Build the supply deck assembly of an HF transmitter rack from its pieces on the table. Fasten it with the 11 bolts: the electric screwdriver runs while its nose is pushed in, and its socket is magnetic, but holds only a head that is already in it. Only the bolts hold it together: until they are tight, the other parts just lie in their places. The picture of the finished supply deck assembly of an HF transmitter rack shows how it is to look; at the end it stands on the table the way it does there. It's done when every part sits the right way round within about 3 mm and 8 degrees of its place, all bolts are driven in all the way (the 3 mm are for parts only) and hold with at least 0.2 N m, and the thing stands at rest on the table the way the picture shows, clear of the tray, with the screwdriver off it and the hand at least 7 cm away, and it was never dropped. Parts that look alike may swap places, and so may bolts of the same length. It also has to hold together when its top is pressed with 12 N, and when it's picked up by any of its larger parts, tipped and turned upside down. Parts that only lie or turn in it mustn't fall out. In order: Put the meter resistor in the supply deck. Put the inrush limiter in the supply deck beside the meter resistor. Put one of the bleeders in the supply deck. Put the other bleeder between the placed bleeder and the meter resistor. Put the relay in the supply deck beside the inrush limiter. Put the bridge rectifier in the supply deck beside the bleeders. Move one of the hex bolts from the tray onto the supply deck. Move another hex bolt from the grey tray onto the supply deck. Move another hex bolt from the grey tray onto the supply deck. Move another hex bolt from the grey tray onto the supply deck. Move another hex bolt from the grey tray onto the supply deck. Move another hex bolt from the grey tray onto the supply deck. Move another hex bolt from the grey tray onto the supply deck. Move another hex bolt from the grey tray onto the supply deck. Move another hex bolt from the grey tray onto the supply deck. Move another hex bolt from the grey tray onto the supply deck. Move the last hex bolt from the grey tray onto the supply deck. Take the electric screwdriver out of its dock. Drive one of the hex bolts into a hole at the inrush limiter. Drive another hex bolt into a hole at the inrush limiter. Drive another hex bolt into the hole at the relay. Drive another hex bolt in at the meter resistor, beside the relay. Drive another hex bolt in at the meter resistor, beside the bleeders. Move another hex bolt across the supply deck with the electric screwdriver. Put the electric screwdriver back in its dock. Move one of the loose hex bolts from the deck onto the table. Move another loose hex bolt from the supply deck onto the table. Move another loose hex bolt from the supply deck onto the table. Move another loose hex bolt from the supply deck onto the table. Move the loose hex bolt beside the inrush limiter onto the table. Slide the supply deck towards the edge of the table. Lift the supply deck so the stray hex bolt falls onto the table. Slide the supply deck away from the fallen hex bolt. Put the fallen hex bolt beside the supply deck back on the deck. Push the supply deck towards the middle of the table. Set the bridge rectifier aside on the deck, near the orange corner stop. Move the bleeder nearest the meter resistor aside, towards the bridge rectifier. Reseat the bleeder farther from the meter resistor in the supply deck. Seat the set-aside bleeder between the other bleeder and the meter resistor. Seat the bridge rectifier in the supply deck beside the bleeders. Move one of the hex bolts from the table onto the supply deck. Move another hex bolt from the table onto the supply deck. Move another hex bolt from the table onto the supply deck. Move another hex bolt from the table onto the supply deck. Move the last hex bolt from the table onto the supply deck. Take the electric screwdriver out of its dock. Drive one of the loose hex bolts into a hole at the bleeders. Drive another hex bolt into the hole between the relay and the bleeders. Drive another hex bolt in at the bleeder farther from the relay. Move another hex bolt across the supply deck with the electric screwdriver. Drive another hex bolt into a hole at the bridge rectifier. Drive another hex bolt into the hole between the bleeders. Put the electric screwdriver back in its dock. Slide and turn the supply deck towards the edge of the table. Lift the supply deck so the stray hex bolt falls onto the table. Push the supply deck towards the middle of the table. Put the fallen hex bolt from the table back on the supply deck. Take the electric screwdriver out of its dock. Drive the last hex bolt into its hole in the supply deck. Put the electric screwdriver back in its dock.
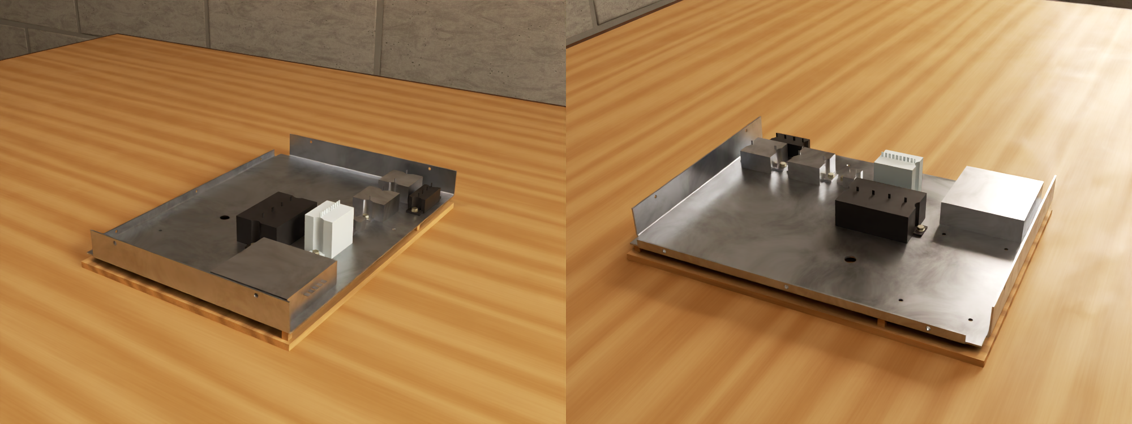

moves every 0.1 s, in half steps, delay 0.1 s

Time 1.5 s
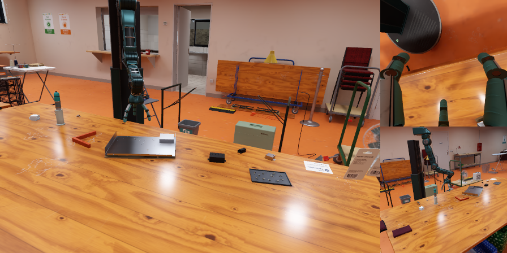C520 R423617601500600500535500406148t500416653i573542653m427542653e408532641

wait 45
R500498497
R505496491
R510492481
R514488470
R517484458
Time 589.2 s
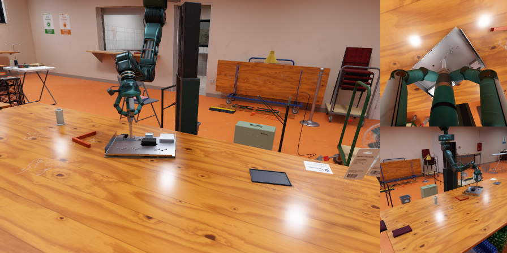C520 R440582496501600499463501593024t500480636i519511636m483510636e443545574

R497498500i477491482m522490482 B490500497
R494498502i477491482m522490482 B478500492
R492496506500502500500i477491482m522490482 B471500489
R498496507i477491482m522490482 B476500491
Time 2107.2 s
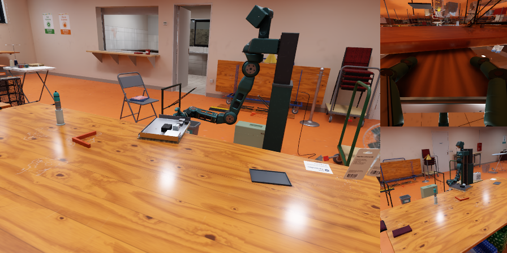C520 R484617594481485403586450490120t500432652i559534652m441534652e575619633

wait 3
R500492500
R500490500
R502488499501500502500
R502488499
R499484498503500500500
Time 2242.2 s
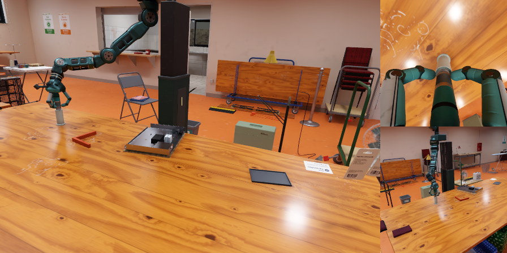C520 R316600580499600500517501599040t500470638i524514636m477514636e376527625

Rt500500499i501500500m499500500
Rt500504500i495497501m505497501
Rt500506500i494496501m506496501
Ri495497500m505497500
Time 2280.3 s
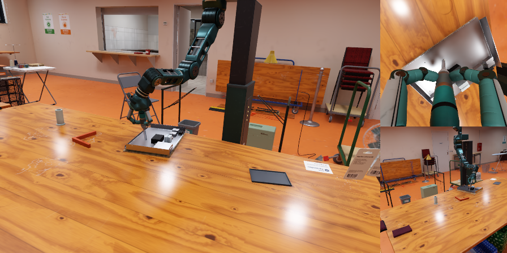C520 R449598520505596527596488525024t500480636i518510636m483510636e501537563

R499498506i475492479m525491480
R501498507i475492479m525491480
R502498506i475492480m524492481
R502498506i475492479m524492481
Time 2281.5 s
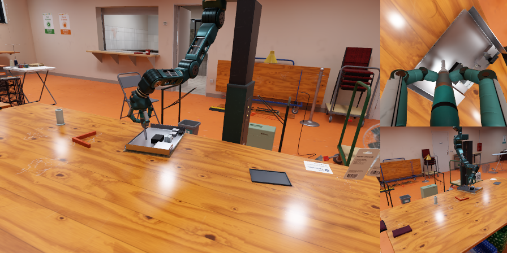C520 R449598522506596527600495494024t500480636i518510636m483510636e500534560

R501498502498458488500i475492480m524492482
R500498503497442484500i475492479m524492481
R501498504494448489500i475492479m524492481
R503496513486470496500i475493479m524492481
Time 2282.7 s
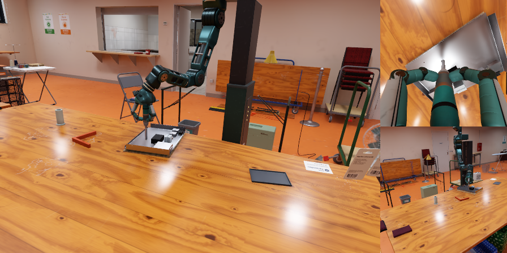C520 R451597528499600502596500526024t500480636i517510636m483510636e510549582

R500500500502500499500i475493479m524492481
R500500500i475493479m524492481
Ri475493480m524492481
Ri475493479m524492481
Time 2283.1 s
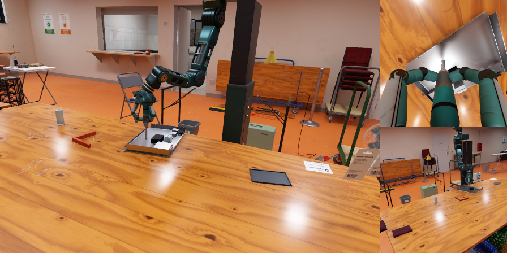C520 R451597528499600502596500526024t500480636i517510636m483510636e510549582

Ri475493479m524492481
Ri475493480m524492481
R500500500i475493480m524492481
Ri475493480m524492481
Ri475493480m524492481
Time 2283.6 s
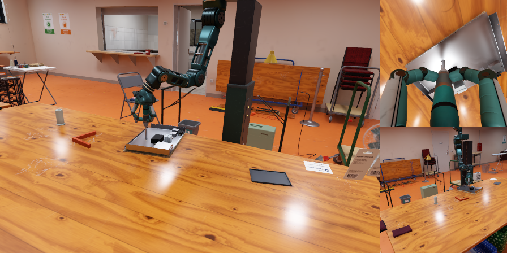C520 R451597528499600502596500526024t500480636i517510636m483510636e510549582

Rt500509494i475493480m524492481
Ri475493480m524492481
Ri475493480m524492481
Ri475493480m524492482
Ri475493480m524492481
Ri475493480m524492481
Ri475493480m524492481
Ri475493480m524492481
Ri475493480m524492481
Ri475493480m524492481
Ri475493480m524492481
Ri475493480m524492481
Ri475493480m524492481
Ri475493480m524492481
Ri475493480m524492481
Ri475493480m524492481
Ri475493480m524492481
Ri475493480m524492481
Ri475493480m524492481
Ri475493480m524492481
Ri475493480m524492481
Ri475493480m524492481
Ri475493480m524492481
Ri475493480m524492481
Ri475493480m524492481
Ri475493480m524492481
Ri475493480m524492481
Ri475493480m524492481
Ri475493480m524492481
Ri475493480m524492481
Ri475493480m524492481
Ri475493480m524492481
Ri475493480m524492481
Ri475493480m524492481
R498498501i475493480m524492481
R498496501i475493480m524492481
R499486498i475493480m524492481
R500476497i475493480m524492481
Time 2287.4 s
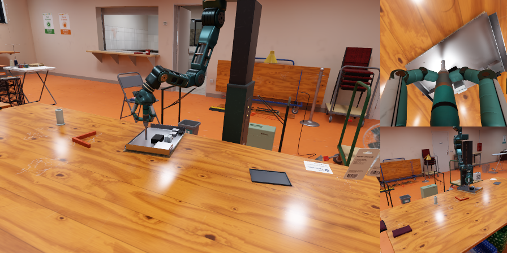C520 R451597528500600502596500526024t500480636i517510636m483510636e510549582

R504466502i475493480m524492481
R512462508i475493480m525492481
R528462518i475493480m525492481
R546468530i475493480m524492481
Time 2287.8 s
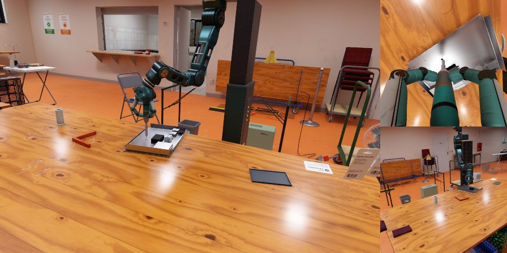C520 R452591529499600502596500526024t500480636i517510636m483510636e510549582

R561480543i475493480m524492481
R575490552i475493480m525492481
R584498560i475493480m525491480
R589502566i475493480m525492481
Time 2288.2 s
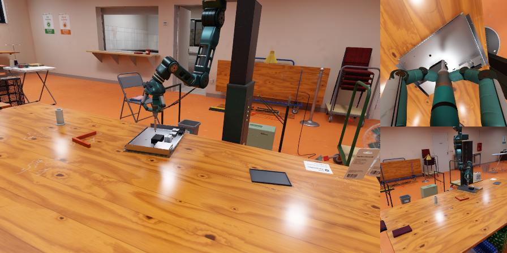C520 R464586537499600502596500526024t500480636i517510636m483510636e518553590

R589504569i475493480m524492481
R587502568i475493480m524492481
R583504559i475493480m525492481
R574508545i475493480m525491480
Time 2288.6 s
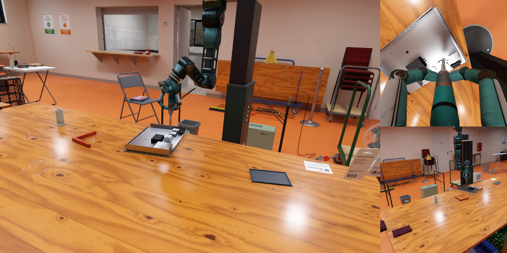C520 R482587551499600502596501526024t500480636i517510636m483510636e531556606

R557514531i475493480m525492481
R539520522i475493480m524492481
R520518512i475493480m524492481
R507512505i475493480m525491481
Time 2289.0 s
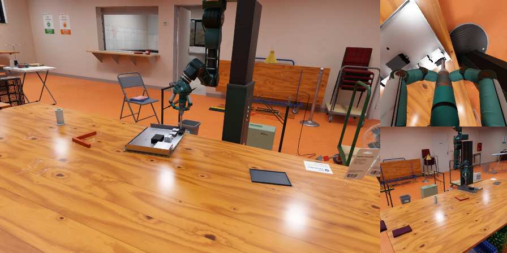C520 R495590558499600502596500526024t500480636i517510636m483510636e537555619

R500506500i475493480m525491480
Ri475493480m524492481
Ri475493480m524492481
Ri475493480m524492481
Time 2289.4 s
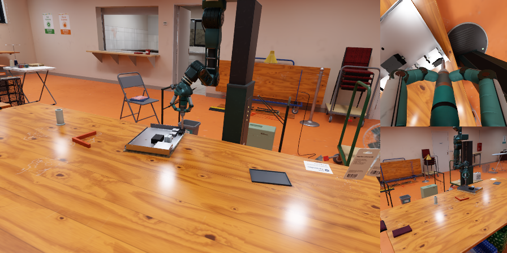C520 R495592559499600502596500526024t500480636i517510636m483510636e537555620

Ri475493481m525491481
Ri475493481m525491481
Ri475493480m524492481
Ri475493480m524492481
Ri475493480m524492481
Ri475493481m524492481
Ri475493481m524492481
Ri475493481m524492481
Ri475493481m524492481
Ri475493481m524492481
Ri475493481m524492481
Ri475493481m524492481
Ri475493481m524492481
Ri475493481m524492481
Ri475493481m524492481
Ri475493481m524492481
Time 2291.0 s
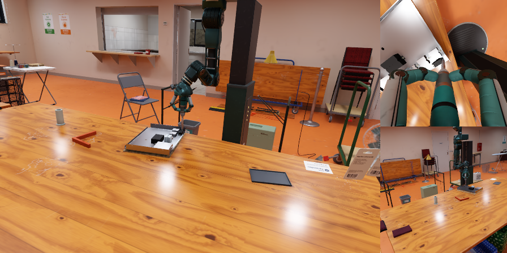C520 R495592559499600502596500526024t500480636i517510636m483510636e537555620

R501504502i475493481m524492481
R501512502i475493481m524492481
R501512502i475493481m524492481
R501506502i475493481m524492481
Ri475493481m524491481
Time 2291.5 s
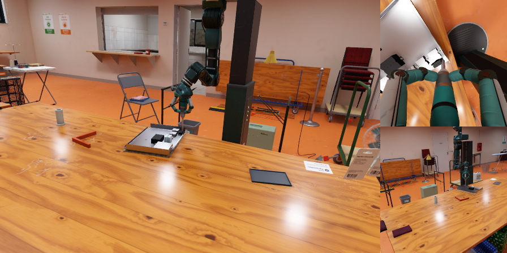C520 R496594559500600502596500526024t500480636i517510636m483510636e537555621

Ri475493481m524491481
Ri475493481m524492481
Ri475493481m524492481
Ri475493481m524492481
R498498501i475493481m524491481
R498500501i475493481m524491481
R498502501i475493481m524492481
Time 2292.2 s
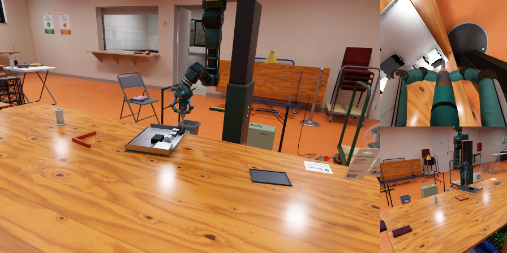C520 R496594559499600502596500526024t500480636i517510636m483510636e538554621

R498502501i475493481m524492481
Ri475493481m524492481
Ri475493481m524491481
R500500500i475493481m524491481
Ri475493481m524492481
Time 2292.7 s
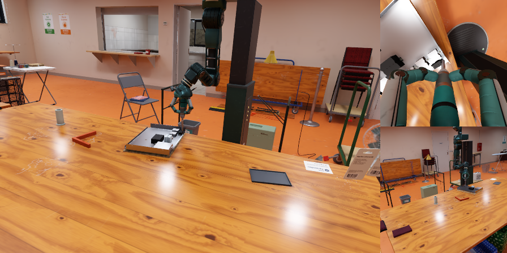C520 R495594559500600502596500526024t500480636i517510636m483510636e538554621

Ri475493481m524492481
Ri475493481m524492481
Ri475493481m524492481
Ri475493481m524492481
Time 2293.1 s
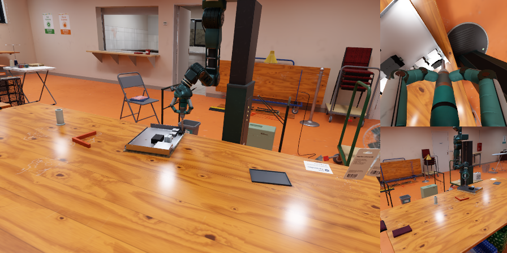C520 R495594559499600502596500526024t500480636i517510636m483510636e538554621

R500502500i475493481m524492481
Ri475493481m524492481
Ri475493481m524492481
Ri475493481m524492481
Ri475493481m524492482
Ri475493481m524492481
Ri475494481m524492481
Ri475494481m524492481
Ri475494481m524492481
Ri475494481m524492481
Ri475494481m524492481
Ri475494481m524492481
R500500500i475494481m524492481
R499498498i475494481m524492481
Ri475494481m524492481
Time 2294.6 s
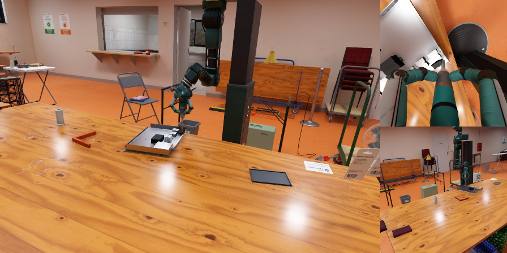C520 R495594559499600502596500526024t500480636i517510636m483510636e538554621

R499498496i475494481m524492481
Ri475494481m524492481
R500498497i475494481m524491481
R499498498i475494481m524492481
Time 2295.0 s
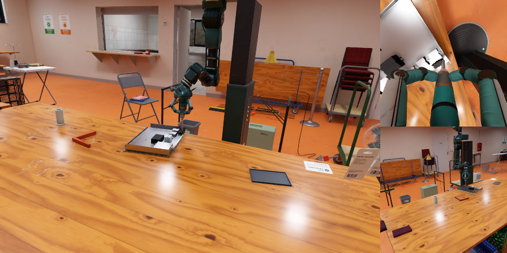C520 R495594559500600502596500526024t500480636i517510636m483510636e537555621

R497500497i475494481m524492481
Ri475494481m524492481
Ri475494481m524492481
Ri475494481m524491481
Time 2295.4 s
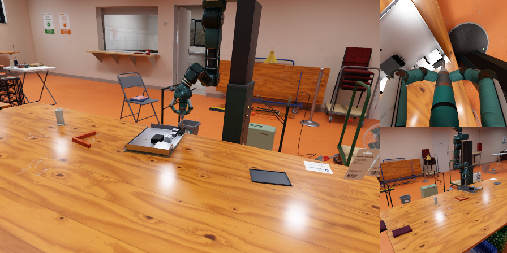C520 R495594558500600503596500526024t500480636i517510636m483510636e537555620

Rt500510493i475494481m524491481
R498502501i475494481m524492481
R500502503i475494481m524492481
Ri475494481m524492482
R501504502i475494481m524492482
R498504501i475494481m524492482
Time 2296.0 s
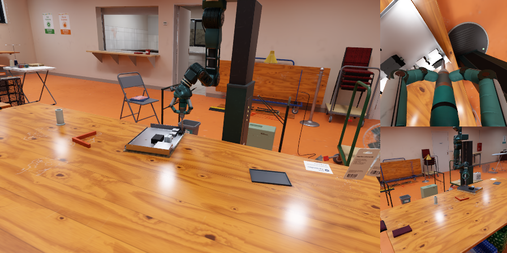C520 R495594559500600502596500526024t500480636i517510636m483510636e537555620

Ri475494482m524492482
Ri475494482m523492483
Ri475494482m523492483
Ri475494482m524492482
Ri475494482m524492482
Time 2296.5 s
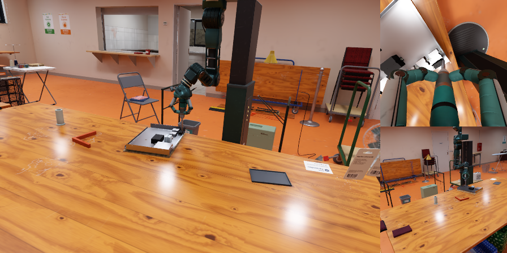C520 R495595559500600502596500526024t500480636i517510636m483510636e538555621

Ri475494482m524492482
R501500502498500501500i475494482m524492483
R501494504i475494482m524492483
R501494504496500501500i475494482m524492482
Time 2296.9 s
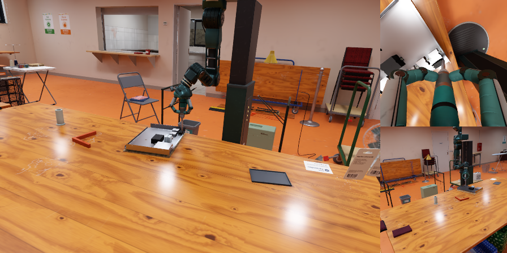C520 R495594559499600502596500526024t500480636i517510636m483510636e538555621

R501496504496500501500i475494482m524491481
R501500504496500501500i475494482m524491481
R500500500i475494481m524492481
Ri475494482m524492482
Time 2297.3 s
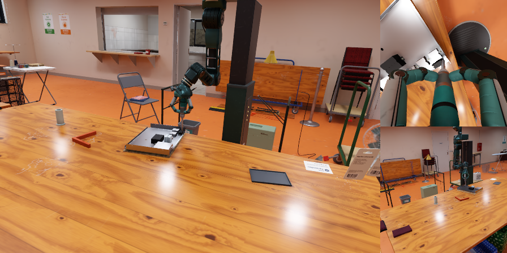C520 R495594560499600499596501526024t500480636i517510636m483510636e539554623

R497498497i475494482m524492482
Ri475494482m524491481
R500498497i475494482m524491481
Ri475494482m524491481
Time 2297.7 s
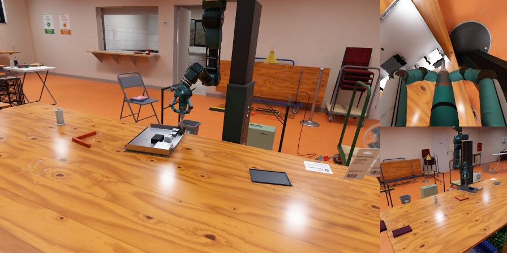C520 R495594559499600499596501526024t500480636i517510636m483510636e539554623

R502500499i475494482m524491481
Ri475494482m524491481
R499500498i475494482m524491481
R498500501i475494482m524491481
R500502503i475494482m524491481
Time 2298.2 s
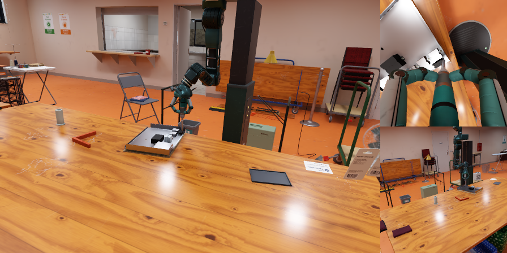C520 R495594559499600499596501526024t500480636i517510636m483510636e539554623

R501502502500500500500i475494482m524492482
R500502500503500500500i475494482m524492482
R499504496504500499500i475494482m524491481
R499504496506500498500i475494482m524492482
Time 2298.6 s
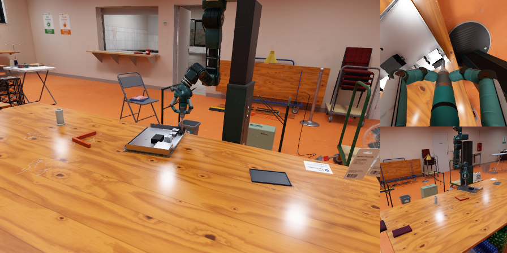C520 R495594559499600500596501526024t500480636i517510636m483510636e539554623

R499504496504500499500i475494482m524492482
Ri475494482m524492481
Ri475494482m524492482
Ri475494482m524492482
Ri475494482m524492482
Ri475494482m524492482
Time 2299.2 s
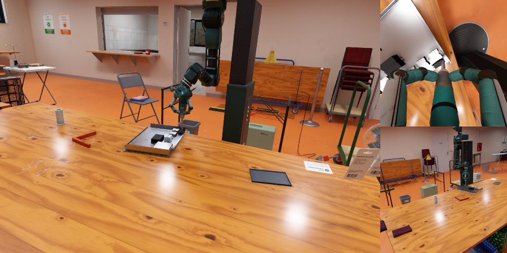C520 R495594558499600502596500526024t500480636i517510636m483510636e537555621

Ri475494482m524492482
R500500503i475494482m524492481
R501496504497500500500i475494482m524492481
R501496504496500501500i475494482m524492481
R501498504494500502500i475494482m524491481
R501500504i475494482m524491481
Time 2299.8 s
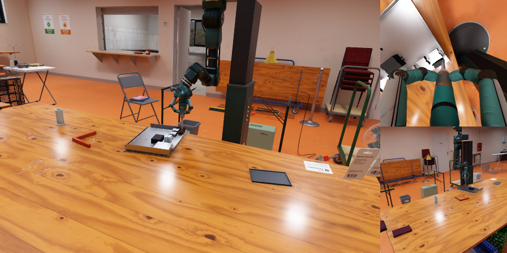C520 R495594559499600500596501526024t500480636i517510636m483510636e538554622

R501500502i476494482m524491481
R499500498i476494482m524491481
R497500497i476494482m524491481
Ri476494482m524492481
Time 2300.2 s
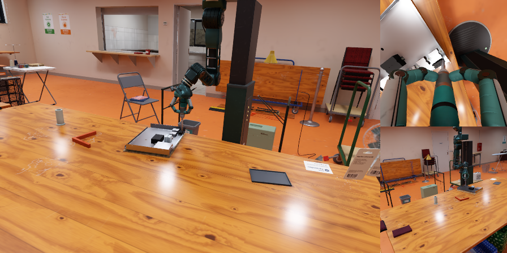C520 R495594559499600499596502526024t500480636i517510636m483510636e539554623

R500502497i475494482m524491481
Ri475494482m524491481
R499500498i475494482m524491481
Ri476494482m524491481
R499502498i476494482m524491481
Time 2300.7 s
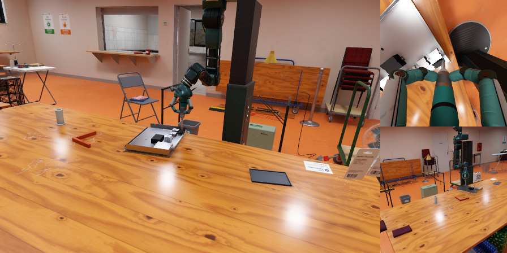C520 R495594559499600499596501526024t500480636i517510636m483510636e538554623

R500502500i476494482m524491481
R501502502i476494482m524491481
R501502502500500500500i476494482m524491481
R500502497503500500500i476494482m524491481
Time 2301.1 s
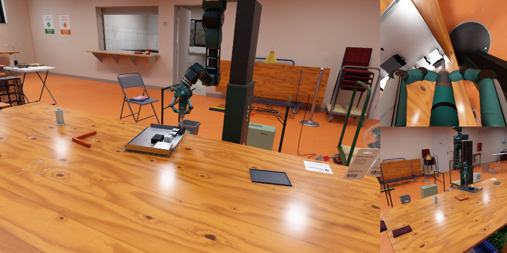C520 R495594559499600499596501526024t500480636i517510636m483510636e539554623

R499504496504500499500i476494482m524492481
R500504497504500499500i476494483m524492482
R502504499504500499500i476494482m524491481
Ri476494482m524491481
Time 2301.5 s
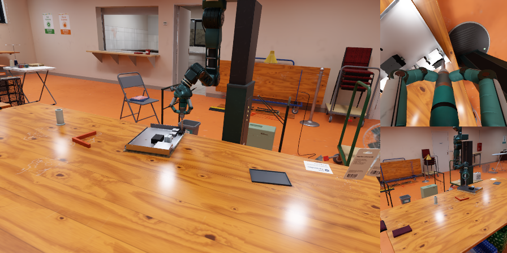C520 R495594559499600501597501526024t500480636i517510636m483510636e538554621

R500504500i476494483m524492482
Ri476494483m524492482
Ri476494483m524492482
Ri476494482m524491481
Ri476494482m524491481
Ri476494483m524492482
Ri476494483m524492482
Ri476494483m524491482
Ri476494482m524491481
Ri476494483m524491482
Ri476494483m524492482
Ri476494483m524491482
Ri476494482m524491481
Ri476494483m524491482
Ri476494483m524491482
Ri476494483m524491482
Ri476494483m524491482
Ri476494483m524491482
Ri476494483m524491482
Ri476494483m524491482
Ri476494483m524491482
Ri476494483m524491482
Ri476494483m524491482
Ri476494483m524491482
Ri476494483m524491482
Ri476494483m524491482
Ri476494483m524491482
Ri476494483m524491482
Ri476494483m524491482
Ri476494483m524491482
Ri476494483m524491482
Ri476494483m524491482
Ri476494483m524491481
Ri476494483m524491481
Ri476494483m524491482
Ri476494483m524491482
Ri476494483m524491481
Ri476494483m524491481
Ri476494483m524491481
Ri476494483m524491481
Ri476494483m524491481
Ri476494483m524491481
Ri476494483m524491481
Ri476494483m524491481
Ri476494483m524491481
Ri476494483m524491481
Ri476494483m524491481
Ri476494483m524491481
Ri476494483m524491481
Ri476494483m524491481
Ri476494483m524491481
Ri476494483m524491481
Ri476494483m524491481
R500502503i476494483m524491481
R500500503i476494483m524491481
R500496503i476494483m523491482
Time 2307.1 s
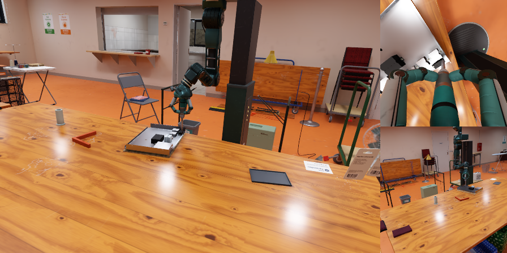C520 R495594559499600502597500526024t500480636i517510636m483510636e537555621

R501492502i476494483m524491481
R504486502i476494483m524491480
R504486502i476494483m524491480
R504488502i476494483m524491481
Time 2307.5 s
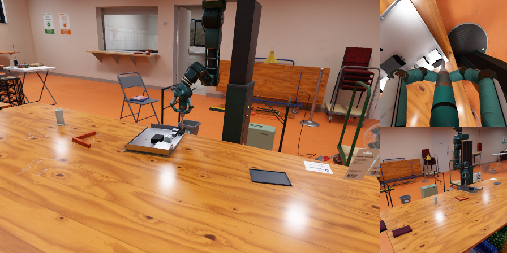C520 R496593559499600503596500526024t500480636i517510636m483510636e537555621

R503492500i476494483m524491481
Ri476494483m524491481
Ri476494483m524491481
Ri476494483m524491481
Ri476494483m524491481
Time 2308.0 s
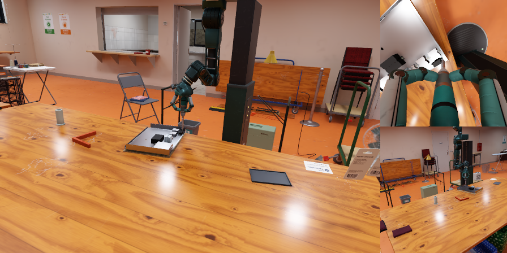C520 R496592559499600503596500526024t500480636i517510636m483510636e537555621

R501498502i476494483m524491481
Ri476494483m524491481
Ri476494483m524491481
Ri476494483m524491481
Ri476494483m524491480
Ri476494483m524491480
Ri476494483m524491481
Ri476494483m524491481
Ri476494483m524491481
Ri476494483m524491480
Ri476494483m524491480
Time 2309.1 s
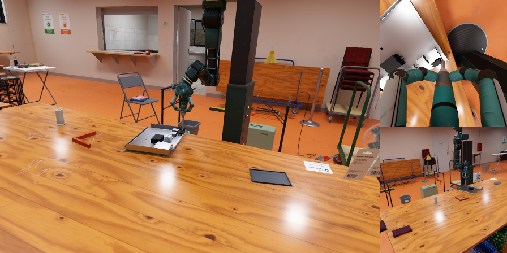C520 R496592559499600503596500526024t500480636i517510636m483510636e537555621

Ri476494483m524491481
Ri476494483m524491481
Ri476494483m524491481
Ri476494483m524491480
Ri476494483m524491480
Ri476494483m524491481
Ri476494483m524491481
Ri476494484m524491481
Ri476494483m524491480
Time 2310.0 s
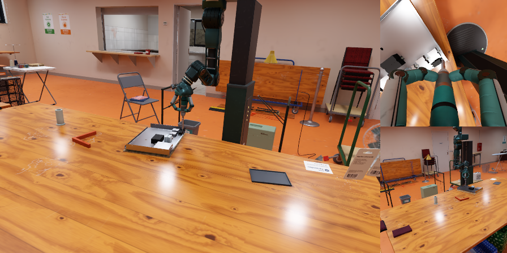C520 R496592559499600503596500526024t500480636i517510636m483510636e537555621

Ri476494483m524491480
Ri476494483m524491480
Ri476494484m524491481
Ri476494484m524491481
Ri476494483m524491480
Ri476494483m524491480
Ri476494483m524491480
Ri476494484m524491481
Ri476494484m524491481
Ri476494483m524491480
Ri476494483m524491480
Ri476494483m524491480
Ri476494484m524491481
Ri476494484m524491481
Ri476494483m524491480
Ri476494483m524490480
Ri476494484m524491481
Ri476494484m524491481
Ri476494484m524491481
Ri476494483m524490480
Ri476494483m524490480
Ri476494484m524491481
